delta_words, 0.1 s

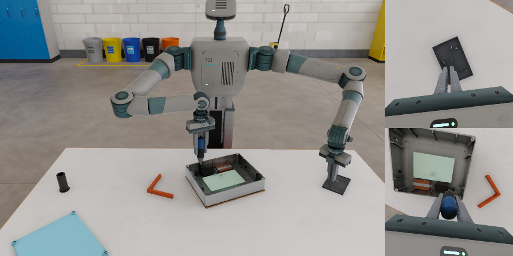R 35 736 1185, 0 100 0, -92 0 -38, 37. L 670 857 1129, 17 98 12, 59 0 -81, 8. Base. Camera 896, 0 46 89, 100 1 0

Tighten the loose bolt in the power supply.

R right 1 down 3 near 1 tipaway 0 close 37 L right 0 open 1 B500500500
